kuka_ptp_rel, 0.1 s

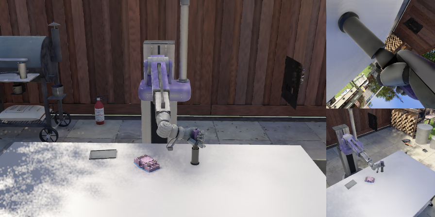R joints -6 73 161 72 -89 153, 656 276 129, 44 88 -15, -87 39 -31, 0, tips 37 65 102, 19 31 76, 5 29 74, -9 25 70, -21 27 70. Torso joints 655. Base. Camera 2155 97 877, -94 -3 -35, -3 100 0

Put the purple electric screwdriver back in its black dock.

SET_thumb({thumb_x -1.0, thumb_y -11.0, thumb_z 8.0})
SET_index({index_x 1.0, index_y 5.0, index_z 18.0})
SET_middle({middle_x -1.0, middle_y 1.0, middle_z 9.0})
SET_ring({ring_x -0.1, ring_y 0.0, ring_z 4.0})
